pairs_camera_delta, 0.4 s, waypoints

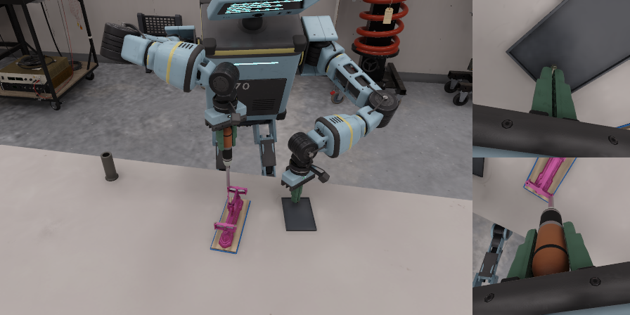R -28 -41 1076, 1 80 60, -84 33 -43, 30. L 199 135 1212, -1 80 59, -78 37 -51, 2. Base. Camera 861, 0 -80 -60

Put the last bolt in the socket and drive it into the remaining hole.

R: position x=+21 y=-22 z=-19 rotation rx=-0.2 ry=-0.1 rz=+0.2 grip=-30 | L: position x=-11 y=-18 z=-15 rotation rx=+0.9 ry=-23.3 rz=-7.6 grip=-2 | base forward=+0 left=+0 turn_left=+0.0
